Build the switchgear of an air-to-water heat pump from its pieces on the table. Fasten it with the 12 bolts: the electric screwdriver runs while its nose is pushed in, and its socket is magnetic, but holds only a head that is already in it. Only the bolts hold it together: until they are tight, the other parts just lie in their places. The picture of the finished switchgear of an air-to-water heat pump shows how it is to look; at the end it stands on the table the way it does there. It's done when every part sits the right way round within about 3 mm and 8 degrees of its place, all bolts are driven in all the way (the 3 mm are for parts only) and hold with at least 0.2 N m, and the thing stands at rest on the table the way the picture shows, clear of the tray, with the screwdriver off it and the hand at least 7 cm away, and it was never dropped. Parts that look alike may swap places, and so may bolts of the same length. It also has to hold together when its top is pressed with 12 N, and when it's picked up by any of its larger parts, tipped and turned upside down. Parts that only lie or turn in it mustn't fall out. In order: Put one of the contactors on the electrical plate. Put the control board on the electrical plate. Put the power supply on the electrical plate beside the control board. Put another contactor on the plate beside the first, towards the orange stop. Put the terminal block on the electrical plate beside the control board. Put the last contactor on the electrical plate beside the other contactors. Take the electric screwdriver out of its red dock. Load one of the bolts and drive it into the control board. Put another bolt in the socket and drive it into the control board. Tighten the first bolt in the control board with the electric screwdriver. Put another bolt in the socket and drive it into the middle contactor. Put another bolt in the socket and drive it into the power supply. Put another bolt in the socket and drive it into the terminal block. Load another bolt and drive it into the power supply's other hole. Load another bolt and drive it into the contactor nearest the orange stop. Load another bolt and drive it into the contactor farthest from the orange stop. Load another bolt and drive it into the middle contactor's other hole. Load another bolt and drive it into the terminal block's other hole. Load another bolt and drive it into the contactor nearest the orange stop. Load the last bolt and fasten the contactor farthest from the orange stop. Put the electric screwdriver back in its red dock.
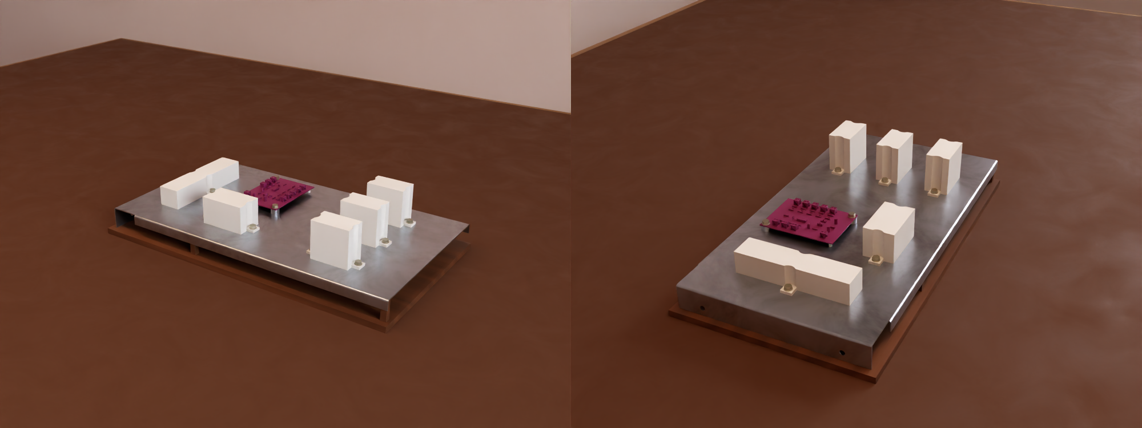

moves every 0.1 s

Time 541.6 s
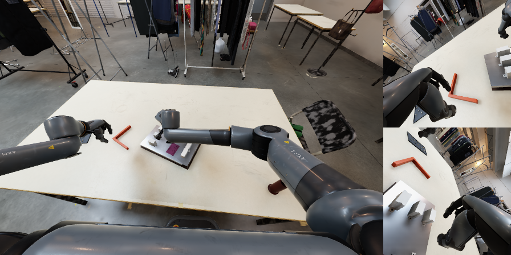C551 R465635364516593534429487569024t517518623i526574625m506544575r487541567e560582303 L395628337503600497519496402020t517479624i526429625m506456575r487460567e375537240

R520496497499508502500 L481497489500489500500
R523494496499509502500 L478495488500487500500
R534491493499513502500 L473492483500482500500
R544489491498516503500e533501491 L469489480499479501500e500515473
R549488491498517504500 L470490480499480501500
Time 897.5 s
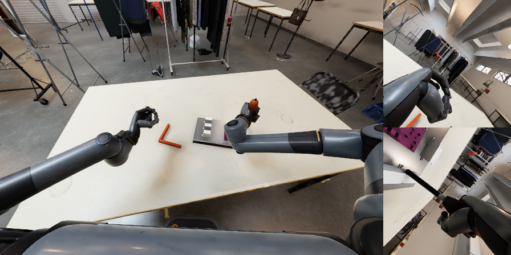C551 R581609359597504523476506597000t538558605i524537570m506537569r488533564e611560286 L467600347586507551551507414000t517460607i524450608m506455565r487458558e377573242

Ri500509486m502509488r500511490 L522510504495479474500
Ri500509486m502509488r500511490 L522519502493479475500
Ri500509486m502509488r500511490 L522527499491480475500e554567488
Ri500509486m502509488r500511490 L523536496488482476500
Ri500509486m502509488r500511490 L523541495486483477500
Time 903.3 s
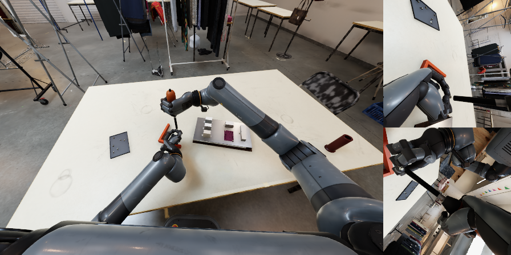C551 R472590355411504546454505411000t538558605i524537570m506537569r488533564e584589293 L487625348542487590569440459000t517461607i524450608m506455565r487458558e421620235

Ri500509486m502509488r500511491
Ri500509486m502509488r500511491
Ri500509486m502509488r500511491
Ri500509486m502509488r500511491
Ri500509486m502509488r500511490
Ri500509486m502509488r500511490
Ri500509486m502509488r500511491
Ri500509486m502509488r500511491
Ri500509486m502509488r500511491
Ri500509486m502509488r500511491
Ri500509486m502509488r500511491
Ri500509486m502509488r500511491
Ri500509486m502509488r500511491
Ri500509486m502509488r500511491
Ri500509486m502509488r500511490
Ri500509486m502509488r500511490 Lt501497499
Ri500509486m502509488r500511491
Ri500509486m502509488r500511491
Ri500509486m502509488r500511491
Ri500509486m502509488r500511491
Ri500509486m502509488r500511491
Ri500509486m502509488r500511491
Ri500509486m502509488r500511491
Ri500509486m502509488r500511491
Ri500509486m502509488r500511491
Ri500509486m502509488r500511490
Ri500509486m502509488r500511490 L500499499
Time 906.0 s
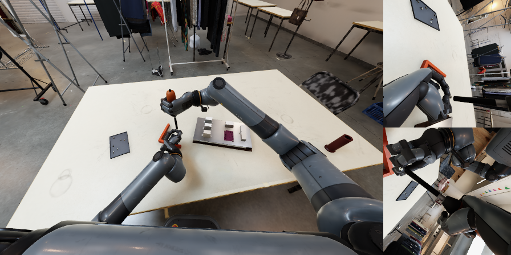C551 R472590355411504546454505411000t538558605i524537570m506537569r488533564e584589293 L487625348542487590569440459000t517460607i524449608m506455565r487458558e421620235

Ri500509486m502509488r500511491 L501499499501500499500
Ri500509486m502509488r500511491 L502498498502500498500
Ri500509486m502509488r500511491 L503497498503500498500
Ri500509486m502509488r500511491 L503497498504500499500
Ri500509486m502509488r500511491 L502497499503500499500
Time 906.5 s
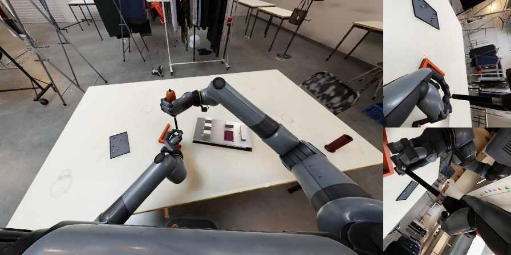C551 R472590355411504546454505411000t538558605i524537570m506537569r488533564e584589293 L488624348541482589567440457000t517460607i524449608m506455565r487458558e422620234

Ri500509486m502509488r500511491 L501497499502500499500
Ri500509486m502509488r500511491 L500497500
Ri500509486m502509488r500511491 L500498499
Ri500509486m502509488r500511491 L498498499
Ri500509486m502509488r500511490 L497499499
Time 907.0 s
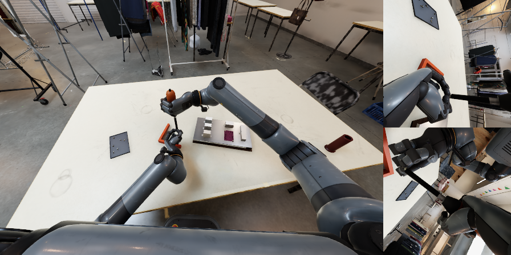C551 R472590355411504546454505411000t538558605i524537570m506537569r488533564e584589293 L487623347541480589567440456000t517460607i524449608m506455565r487458558e422620233

Ri500509486m502509488r500511490 L497499500
Ri500509486m502509488r500511491 L498499501
Ri500509486m502509488r500511491 L500499502
Ri500509486m502509488r500511491 L501499502
Ri500509486m502509488r500511491 L502499501
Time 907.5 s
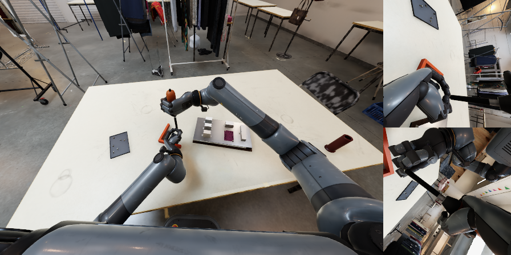C551 R472590355411504546454505411000t538558605i524537570m506537569r488533564e584589293 L487622348541480589567440456000t517460607i524449608m506455565r487458558e422620234

Ri500509486m502509488r500511491 L502499500
Ri500509486m502509488r500511491 L502499499
Ri500509486m502509488r500511491 L501499498500502500500
Ri500509486m502509488r500511491 L500498499500506500500t501498499
R499499498500496500500i500509486m502509488r500511490 L498498500500510500500
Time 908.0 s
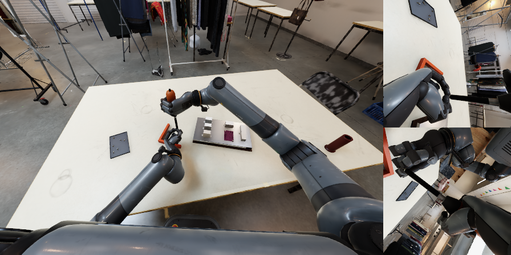C551 R472590355411504545455505411000t538558605i524537570m506537569r488533564e584588293 L488622347546480587564440452000t517460607i524449609m506455565r487458558e420619234

R497499494500487500500i500509486m502509488r500511490 L497499500499513501500
R496499490500478500500i500509486m502509488r500511491 L496499500498516501500
R496499489499475500500i500509486m502509488r500511491 L497499501498521502500
R498499491499480499500i500509486m502509488r500511491 L498499501498519502500
R499499496500492499500i500509486m502509488r500511491 L499500500498507501500
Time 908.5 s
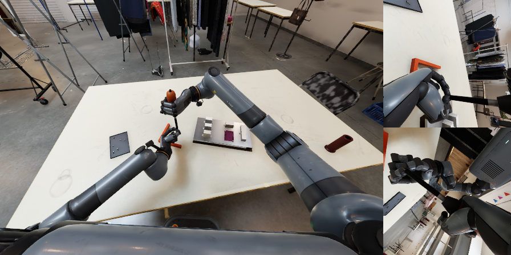C551 R470590350401504513488505401000t538558605i524537570m506537569r488533564e573585299 L487622346570484570549440437000t517461607i524450608m506455565r487458558e401608240

R500498501500505500500i500509486m502509488r500511491e508500497 L500501499499494501500
R503498504499515500500i500509486m502509488r500511491 L502500498500485501500
R504498506499520499500i500509486m502509488r500511491 L503500498500480501500
R504499508500523499500i500509486m502509488r500511491 L503500498500478500500
R504499509500524499500i500509486m502509488r500511491e528504485 L502501499500476500500
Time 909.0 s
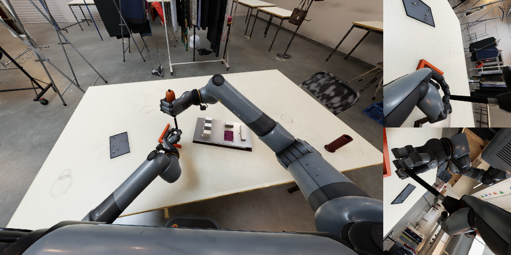C551 R471590354410504543458505410000t538558605i524537570m506537569r488533564e581588294 L487622347545485588567440455000t517461607i524450608m506455565r487458558e415618235

R505499508499524499500i500509486m502509488r500511491 L503500500500476500500
R506499508499525500500i500509486m502509488r500511491e528492490 L503500499500475500500e550514503
R507500509500526499500i500509486m502509488r500511491 L503500499500474499500e544509515
R506500506500521500500i500509486m502509488r500511491e525470502 L502499500500479499500e529504521
R503499502500507501500i500509486m502509488r500511491e511484502 L501498501500493500500
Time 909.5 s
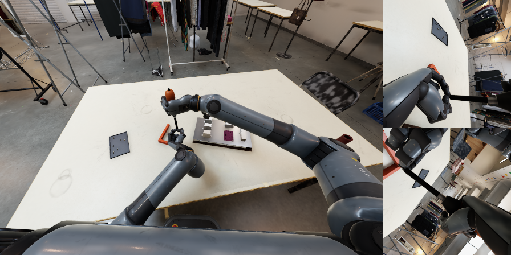C551 R475590358433505574426505433000t538558605i524537570m506537569r487533563e595581291 L487622349508485599578440485000t517460607i524449608m506455565r487458558e438624239

R498500497500493500500i500509486m502509488r500511491 L499499500500506500500
R494500494500484500500i500509486m502509488r500511491 L497499500500516500500
R493500493500479500500i500509486m502509488r500511491e476518504 L497499500500522500500
R494500492500476500500i500509486m502509488r500511491 L497498500500523500500
R495500492499476500500i500508486m502509488r500511491 L498498501500523500500
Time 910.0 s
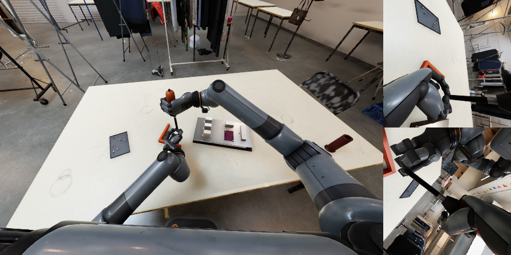C551 R472590355412504548452505412000t538558605i524537570m506537569r487533563e587588292 L487622348539485591569440460000t517460607i524449609m506455565r487458558e422620237

R497501492499478500500i500508486m502509488r500511491e476495514 L498498500500523500500e451477507
R498500492500482500500i500509486m502509488r500511491 L498498500500519500500
R499500496500490500500i500509486m502509488r500511491 L498498500500510500500
Ri500509486m502509488r500511491
Ri500509486m502509488r500511491 L501498499501501500500
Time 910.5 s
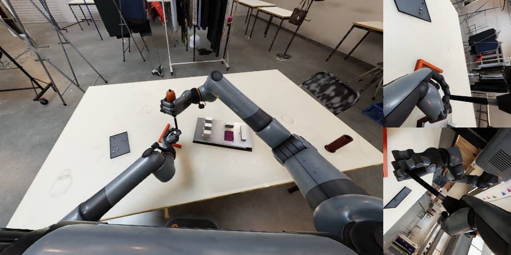C551 R471590353404504528472504404000t538558605i524537570m506536569r487533563e578586296 L487622347557485581559440447000t517460607i524449609m506455565r487458558e407613240

Ri500509486m502509488r500511491
Ri500509486m502509488r500511491
Ri500509486m502509488r500511491
Ri500509486m502509488r500511491 Li500503498
Ri500509486m502509488r500511491 L500500500t501499500i500503499m500500501r500500501
Ri500509486m502509488r500511491 L500501500500499500500m500500502
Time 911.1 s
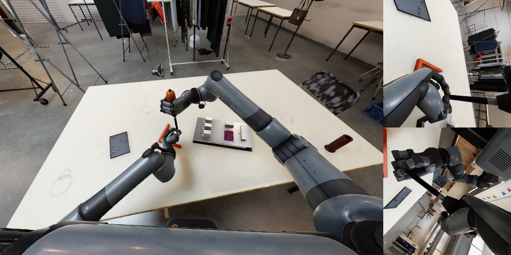C551 R471590353404504529472504404000t538558605i524537570m506536569r487533563e578586297 L487622347558485580559440446000t517460607i524449609m506455565r487458558e407613240

Ri500509486m502509488r500511491 L501503500499495500500i500502499r500501502
Ri500509486m502509488r500511491 L501504500499491500500m500501502r500501502
Ri500509486m502509488r500511491 L502506499500488501500m500501502r500501502
Ri500509486m502509488r500511491 L502508499500487501500t501499500i500501499m500500502r500500502
R500498499500500499500i500509486m502509488r500511491 L502508499500486500500m500500502
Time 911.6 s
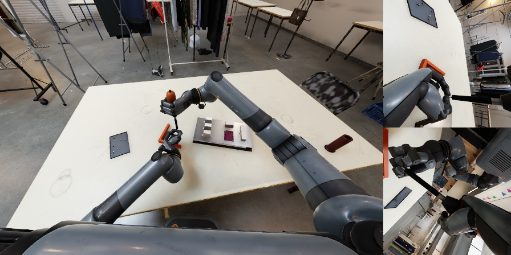C551 R471591353404503528472504404000t538558605i524537570m506536569r487533563e578586296 L487625348544485589567440457000t518460607i524450608m506456569r487459561e417618238

Ri500509486m502509488r500511491 L501506499500488499500i500501500r500500501
Ri500509486m502509488r500511491 L501503499500493500500m500500501r500500501
Ri500509486m502509488r500511491 Lm500500501
Ri500509486m502509488r500511491 Lt500499500
Ri500509486m502509489r500511491
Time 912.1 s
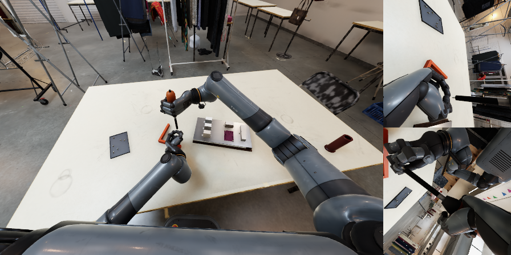C551 R471590353404504528472505404000t538558605i524537570m506536569r487533563e578586296 L487626348533485593572440465000t518460607i524450609m506456570r487459562e424621237

Ri500509486m502509489r500511491
Ri500509486m502509489r500511491
Ri500509486m502509488r500511491
Ri500509486m502509488r500511491
Ri500509486m502509489r500511491
Ri500509486m502509489r500511491
Ri500509486m502509489r500511491
Ri500509486m502509489r500511491
Ri500509486m502509488r500511491
Ri500509486m502509488r500511492
Ri500509486m502509489r500511492
Ri500509486m502509489r500511491
Ri500509486m502509488r500511491
Ri500509486m502509488r500511491
Ri500509486m502509488r500511491
Ri500509486m502509488r500511491
Ri500509486m502509488r500511491
Ri500509486m502509488r500511491
Ri500509486m502509488r500511491
Ri500509486m502509489r500511491
Ri500509486m502509489r500511491
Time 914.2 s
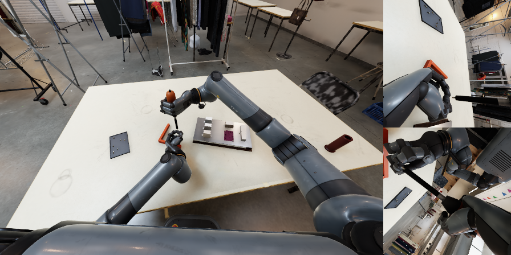C551 R471590353404504528472505404000t538558605i524537570m506537569r487533563e578586296 L487626348533485593572440465000t518460608i524450609m506456571r487459562e424621237

Ri500509486m502509488r500511491
Ri500509486m502509488r500511491
Ri500509486m502509488r500511491
Ri500509486m502509488r500511491
Ri500509486m502509488r500511491
Ri500509486m502509489r500511491
Ri500509486m502509489r500511491
Ri500509486m502509488r500511491
Ri500509486m502509488r500511491
Ri500509486m502509488r500511491
Ri500509486m502509489r500511491
Ri500509486m502509489r500511491
Ri500509486m502509488r500511491
Ri500509486m502509488r500511491
Ri500509486m502509488r500511491
Ri500509486m502509488r500511491
Ri500509486m502509489r500511491
Ri500509486m502509489r500511491
Ri500509486m502509488r500511491
Ri500509486m502509488r500511491
Ri500509486m502509488r500511491
Ri500509486m502509489r500511491
Ri500509486m502509489r500511491
Ri500509486m502509488r500511491
Ri500509486m502509488r500511491
Ri500509486m502509488r500511491
Ri500509486m502509488r500511491
Ri500509486m502509489r500511491
Ri500509486m502509489r500511491
Ri500509486m502509488r500511491
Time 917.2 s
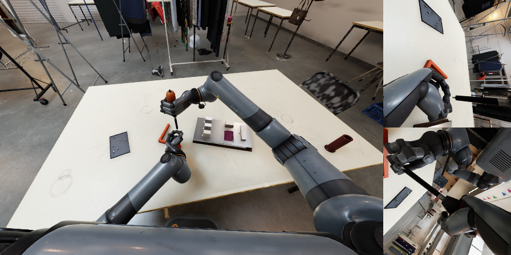C551 R471590353404504528472505404000t538558605i524537570m506537569r487533563e578586296 L487626348533485593572440465000t518460608i524450609m506456571r487459562e424621237

Ri500509486m502509488r500511491
Ri500509486m502509488r500511491
Ri500509486m502509489r500511491
Ri500509486m502509489r500511491
Ri500509486m502509488r500511491
Ri500509486m502509488r500511491
Ri500509486m502509488r500511491
Ri500509486m502509488r500511491
Ri500509486m502509489r500511491
Ri500509486m502509489r500511491
R501495500i500509486m502509488r500511491 L496499500500502502500t500500499i500499500m500500501r500501501
R501490500i500509486m502509488r500511491 L491497500501504505500t500504500i501494500m500500503r500501503
R509490502500504499500i500509486m502509488r500511491 L484493501501508510500t500507500i501490500m500500504r500501504
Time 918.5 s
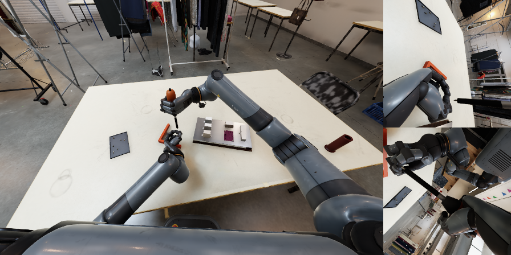C551 R471589353404504528472505404000t538558605i524537570m506537569r487533563e578586297 L485626348537486592573443462000t518461607i524449608m506456572r487460564e421620237

R520493506500509499500i500509486m502509489r500511491 L476490501502513515500t500507500i501491500r500500503
R532498510500513500500i500509486m502509489r500511491e531502484 L468486502503517521500
R541501512500516500500i500509486m502509488r500511491 L462481503503521525500
R545504512500518500500i500509486m502509488r500511491e537503473 L459480504503523528500
R546504512500518500500i500509486m502509488r500511491 L460483504503524529500
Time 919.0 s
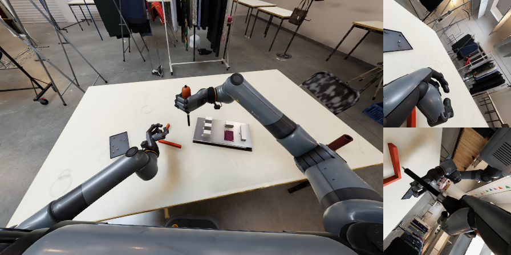C551 R489588358414504552449505414000t538558605i524537570m506537569r487533563e595587287 L469620348567504574573475436004t518468607i525440609m506456575r487460567e390598239

R546504514500518501500i500509486m502509489r500511491e532499472 L460486505503524529500
R547504516500519501500i500509486m502509489r500511491 L460487505504524529500
R547503517500519500500i500509486m502509488r500511491 L459490505504524529500e479421508
R546502515500519500500i500509486m502509488r500511491 L457495505503523529500
R546502514500519500500i500509486m502509488r500511491e522492475 L457499504503523529500
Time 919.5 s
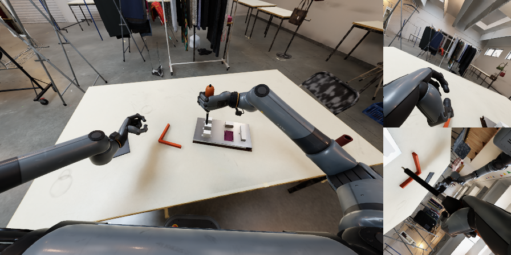C551 R514590367437502578422504437000t538558605i524537570m506537569r487533563e609586272 L445618348581542541540512409004t518468607i525440609m506456575r487460567e374557244

R546503513500519500500i500509486m502509489r500511491e521491476 L458503502503524529500
R544503513500518500500i500509486m502509489r500511491e518489479 L459507502503524529500
R543503514500518501500i500509486m502509489r500511491e516487482 L460511503503523529500
R543504515500519501500i500509486m502509488r500511491 L461516503503523529500
R544504516499519500500i500509486m502509488r500511491 L463519504503524529500
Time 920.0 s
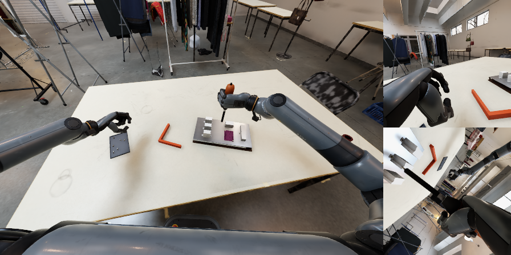C551 R539592375467502595406503467000t538558605i524537570m506537569r487533563e619581262 L420624349558580513486525404004t518468607i525440609m506456575r487460567e374557241

R544504516499519500500i500509486m502509489r500511491e514474492 L466522504503523528500
R543505516500519500500i500509486m502509489r500511491 L468526503503522527500
R540508515500517500500i500509486m502509489r500511491 L474528501502518522500
R536511512500514500500i500509486m502509488r500511491e506477502 L482528500501511514500
R524518507500510500500i500509486m502509488r500511491 L491525500501505507500
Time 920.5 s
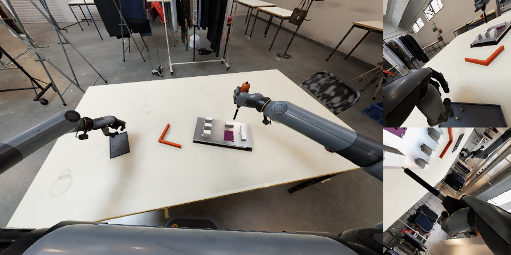C551 R562596382499501600400503499000t538558605i524537570m506536569r487533563e624567259 L402637351522598502445514417004t518468607i525440609m506456575r487460567e376566247

R510522502i500509486m502509489r500511491 L497518499501502503500
R501521499i500509486m502509489r500511491 L500510499
R500516499499500500500i500509486m502509489r500511491
R500511499i500509486m502509489r500511491
R501508499499500501500i500509486m502509489r500511491
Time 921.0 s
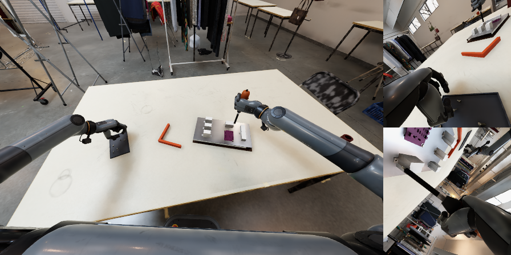C551 R564606383502501600400503502000t538558605i524537570m506537569r487533563e622577258 L401643351519598503443513419004t518468607i525440609m506456575r487460567e376569248

R500505499i500509486m502509489r500511491
R500502499i500509486m502509489r500511491
Ri500509486m502509488r500511491
Ri500509486m502509488r500511491
Ri500509486m502509489r500511491
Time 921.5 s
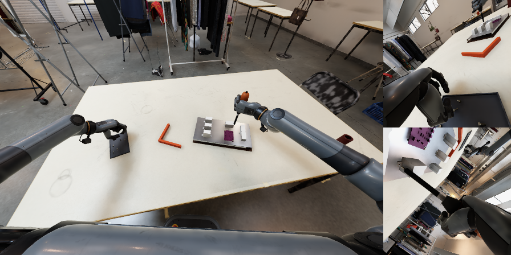C551 R564607383502502600400502502000t538558605i524537570m506536569r487533563e621579257 L401643351519598503443513419004t518468607i525440609m506456575r487460567e376569248

Ri500509486m502509489r500511491
Ri500509486m502509489r500511491
Ri500509486m502509489r500511491
Ri500509486m502509489r500511491
Ri500509486m502509489r500511491
Ri500509486m502509488r500511491
Ri500509486m502509488r500511491
Ri500509486m502509489r500511491
Ri500509486m502509489r500511491
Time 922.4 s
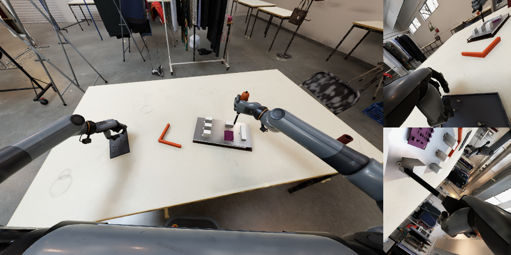C551 R564607383502502600400502502000t538558605i524537570m506536569r487533563e621579257 L401643351519598503444513419004t518468607i525440609m506456575r487460567e376569248

Ri500509486m502509489r500511491
Ri500509486m502509489r500511491
Ri500509486m502509489r500511491
Ri500509486m502509489r500511491
Ri500509486m502509488r500511491
Ri500509486m502509488r500511491
Ri500509486m502509489r500511491
Ri500509486m502509489r500511491
Ri500509486m502509489r500511491
Ri500509486m502509489r500511491
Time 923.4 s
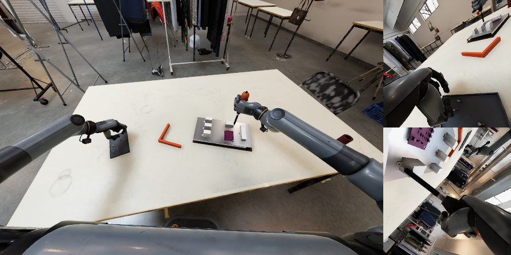C551 R564607383502502600400502502000t538558605i524537570m506537569r487533563e621579257 L401643351519598503444513419004t518468607i525440609m506456575r487460567e376569248

Ri500509486m502509489r500511491
Ri500509486m502509489r500511491
Ri500509486m502509488r500511491
Ri500509486m502509488r500511491
Ri500509486m502509489r500511491
Ri500509486m502509489r500511491
Ri500509486m502509489r500511491
Ri500509486m502509489r500511491
Ri500509487m502509489r500511491
Ri500509487m502509489r500511491
Ri500509486m502509488r500511491
Ri500509486m502509488r500511491
Ri500509486m502509489r500511492
Ri500509487m502509489r500511492
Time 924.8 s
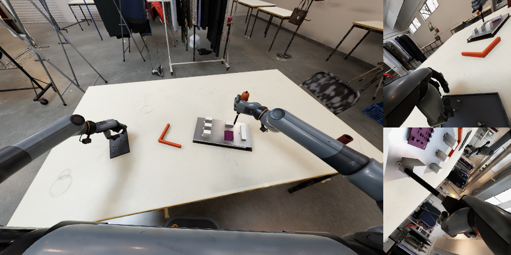C551 R564607383502502600400502502000t538558605i524537570m506537569r487533563e621579257 L401643351519598503444513419004t518468607i525440609m506456575r487460567e376569248

Ri500509487m502509489r500511491
Ri500509486m502509488r500511491
Ri500509486m502509488r500511491
Ri500509486m502509488r500511491
Ri500509486m502509488r500511491
Ri500509487m502509488r500511491
Ri500509487m502509489r500511491
Ri500509486m502509489r500511491 L500501500
R499500499499500499500i500509486m502509489r500511491 L502505498500499500500
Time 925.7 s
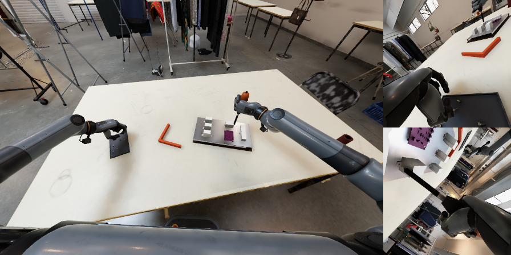C551 R564607383502502600400502502000t538558605i524537570m506537569r487533563e621579257 L401643351519598503444513419004t518468607i525440609m506456575r487460567e376570248

R499502499i500509486m502509488r500511491 L505509496
R500502499499500499500i500509487m502509488r500511491 L506512495500499500500
R500503499i500509487m502509489r500511491 L506513495500498500500
R500501500i500509486m502509489r500511491 L504511497
R499501500i500509486m502509489r500511491 L501509499
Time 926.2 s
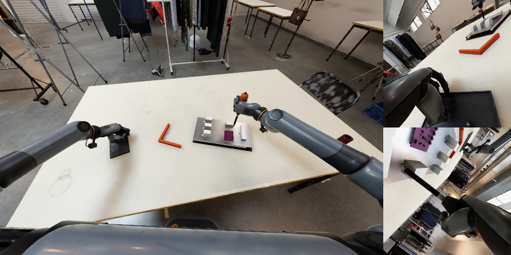C551 R564609383502502600400503502000t538558605i524537570m506537569r487533563e621578258 L404649349519598503446513417004t518468607i525440609m506456575r487460567e377571247

R499501501i500509486m502509488r500511491 L500508500
R499501502i500509487m502509488r500511491 L499506500
R499500502i500509487m502509489r500511491 L499505499
R499500502i500509487m502509489r500511491 Lt499501501
R499500502i500509486m502509489r500511491 Lt499502502
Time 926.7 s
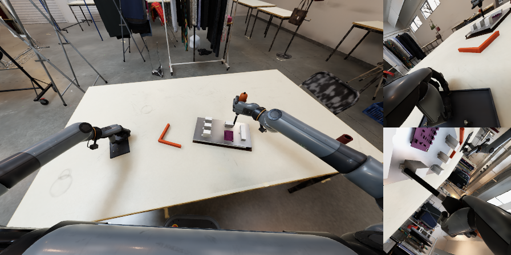C551 R563609384502502600400503502000t538558605i524537570m506537569r487533563e620578259 L404651349519598503446513417003t518467606i525440609m506456575r487460567e377573248

R498500502i500509487m502509488r500511491
Ri500509487m502509488r500511491
Ri500509487m502509489r500511491 Lt499502502
Ri500509487m502509489r500511491
Ri500509487m502509488r500511491 Lt499496501i500504500
Ri500509487m502509488r500511491
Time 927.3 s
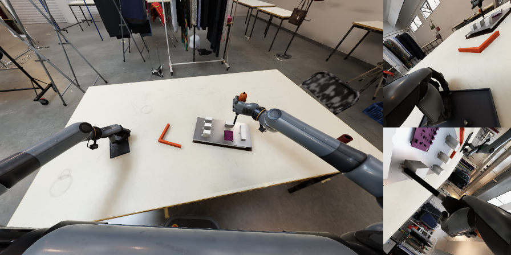C551 R563609384502503600400504502000t538558605i524537570m506537569r487533563e621577260 L404650349519598503446513417002t518466607i525440609m506456575r487460567e377573248

Ri500509487m502509488r500511491 Li499504500
Ri500509487m502509489r500511491 Lt500497501i500505500
Ri500509487m502509489r500511491
Ri500509487m502509488r500511491 Lt500497500i500504500
Ri500509487m502509488r500511491 Lt499497501i500499501
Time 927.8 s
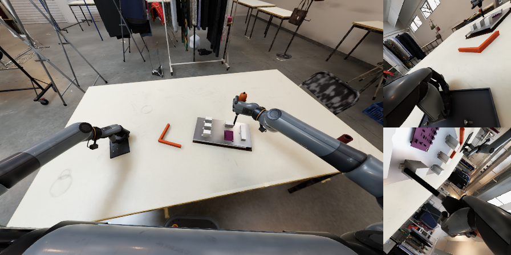C551 R563609384502503600400504502000t538558605i524537570m506537569r487533563e621577260 L404650349519598503446513417000t518462607i524447608m506456575r487460567e377573248

Ri500509487m502509488r500511491 Lt499501500i500499500
Ri500509487m502509488r500511491 Lt500500499i500501499m500500499r500500499
Ri500509487m502509488r500511491 Lt501498499i500504499m500500497r500500497
R499500500i500509487m502509489r500511491 Li500504499
R500500499i500509487m502509489r500511491 Lm500500497r500500497
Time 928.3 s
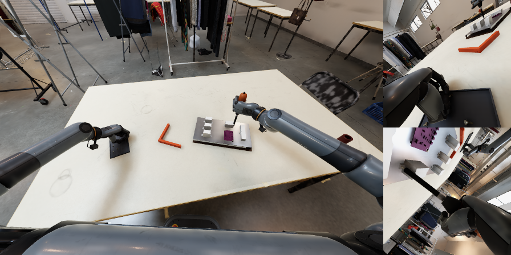C551 R563609384502503600400504502000t538558605i524537570m506537569r487533563e621577260 L404651349519598503446513417000t517461607i524448608m506456572r487460564e377573248

R500500499i500509486m502509488r500511491 Lm500500497r500500497
R500500499i500509486m502509488r500511491 Lm500500497r500500497
Ri500509486m502509488r500511491 L500502499m500500497r500500497
Ri500509486m502509489r500511491 L500500499m500500497
Ri500509487m502509489r500511491 L501496500m500500497r500499498
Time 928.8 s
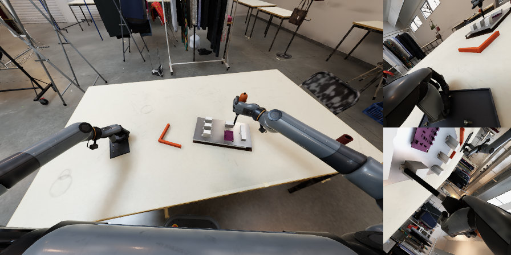C551 R563610383502502600400504502000t538558605i524537570m506537569r487533563e621578258 L404650349519598503446513417000t517460607i524449608m506456567r487460560e377573247

Ri500509487m502509488r500511491 L501491500
Ri500509487m502509488r500511491 L500487501i500503499m500499499r500499499
Ri500509486m502509488r500511491 L500485501r500499499
Ri500509486m502509489r500511491 L500485500t500497499
Ri500509487m502509489r500511491 L499487499
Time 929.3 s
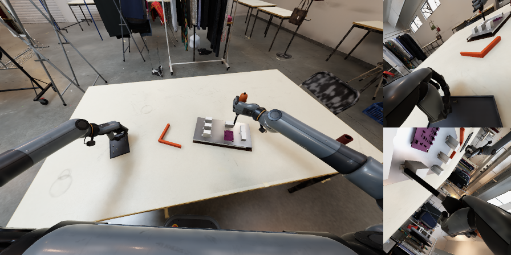C551 R563609383502502600400504502000t538558605i524537570m506537569r487533563e621578258 L404644349519598503446513417000t517460607i524449608m506455565r487458558e376569246

Ri500509487m502509489r500511491 L500491499
Ri500509486m502509488r500511491
Ri500509486m502509488r500511491
Ri500509487m502509488r500511491
Ri500509487m502509489r500511491
Ri500509487m502509489r500511491
Ri500509486m502509488r500511491
Ri500509486m502509488r500511491
Ri500509487m502509488r500511491
Ri500509487m502509489r500511491
Ri500509487m502509489r500511491
Ri500509486m502509488r500511491
Ri500509486m502509488r500511491
Ri500509487m502509489r500511491
R500500500i500509487m502509489r500511491 L498500500
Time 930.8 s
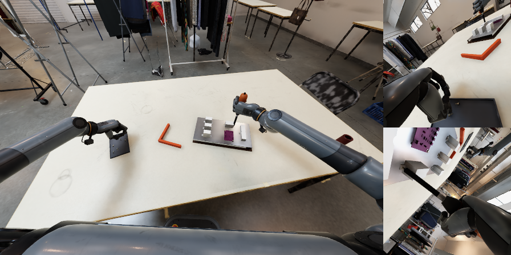C551 R563610383502502600400504502000t538558605i524537570m506537569r487533563e621578258 L404642349519598503446513417000t517460607i524449608m506455565r487458558e376567246

R500502500i500509487m502509488r500511491 L496500501t500501500i500498500m500501503r500501503
R500503501i500509486m502509488r500511491 L494500503t501506500i501493500m500501507r500502506
R500503501i500509486m502509488r500511491 L494501504t500508501i501491501m500501508r500502508
R500503501i500509487m502509489r500511491 L495501504i501493501m500500506
R500505501i500509487m502509489r500511491 Lr500500503
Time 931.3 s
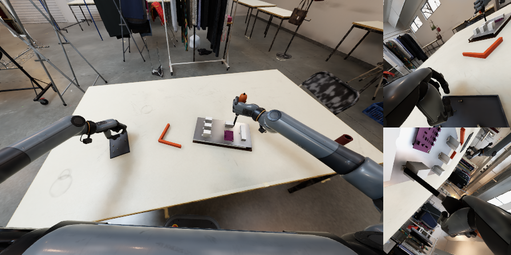C551 R563611384502503600400504502000t538558605i524537569m506537569r487533563e620579259 L402642351519598503446513417002t517467608i525441609m506456574r487460566e376569247

R500505501i500509487m502509489r500511491 Lt500501500
Ri500509487m502509489r500511491
Ri500509487m502509488r500511491
R499504500i500509487m502509488r500511491
Ri500509487m502509489r500511491
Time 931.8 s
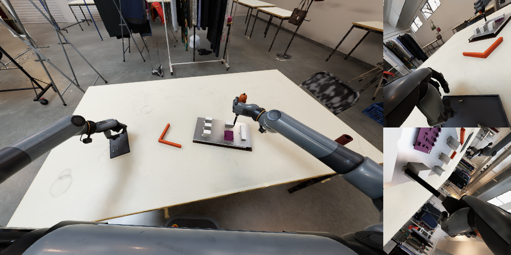C551 R563611384502503600400503502000t538558605i524537570m506537569r487533563e620579259 L402642351519598503446513417004t517468608i525440609m506456575r487460567e376569248

Ri500509487m502509489r500511491
Ri500509487m502509489r500511491
Ri500509487m502509488r500511490
Ri500509487m502509488r500511490
Ri500509487m502509489r500511491
